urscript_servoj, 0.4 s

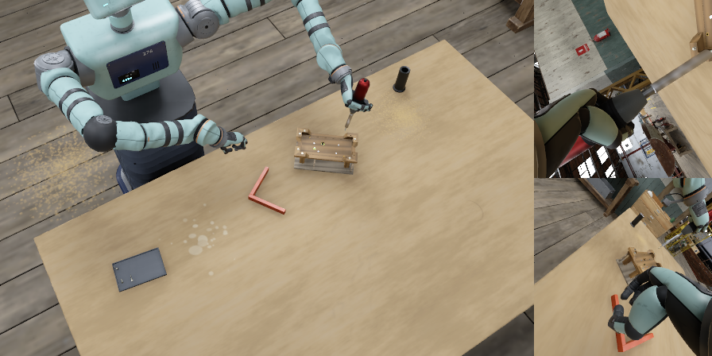R joints 108 21 -101 93 94 -30 27, 411 158 127, 0 0 -100, 16 99 0, 5, tips 15 27 90, 15 52 92, 6 37 62. L joints 19 103 -28 99 -22 -12 57, 570 545 268, 74 58 -35, -63 77 -7, 0, tips 12 -35 102, 17 -39 103, 4 -34 101. Torso joints 220. Base. Camera 1260 -231 1492, -44 27 -86, 51 86 0
servoj([1.8913, 0.3667, -1.7608, 1.6265, 1.6394, -0.5294, 0.4791]) # right
rq_move(239) # right
set_thumb([0.015, 0.027, 0.090]) # right
set_index([0.015, 0.052, 0.092]) # right
set_middle([0.006, 0.037, 0.062]) # right
servoj([0.3343, 1.7939, -0.4942, 1.7325, -0.3927, -0.2073, 0.9981]) # left
rq_move(255) # left
set_thumb([0.012, -0.035, 0.102]) # left
set_index([0.017, -0.039, 0.103]) # left
set_middle([0.004, -0.034, 0.101]) # left
set_torso([0.220])
set_base([0.000, 0.000, 0.0000])

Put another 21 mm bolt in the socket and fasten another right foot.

servoj([1.8922, 0.3675, -1.7614, 1.6287, 1.6376, -0.5296, 0.4821]) # right
rq_move(240) # right
set_index([0.015, 0.052, 0.091]) # right
set_middle([0.006, 0.037, 0.063]) # right
servoj([0.3437, 1.7329, -0.5668, 1.7490, -0.3447, -0.4353, 0.9450]) # left
set_thumb([0.019, -0.057, 0.092]) # left
set_index([0.015, -0.019, 0.090]) # left
set_middle([0.004, -0.032, 0.099]) # left
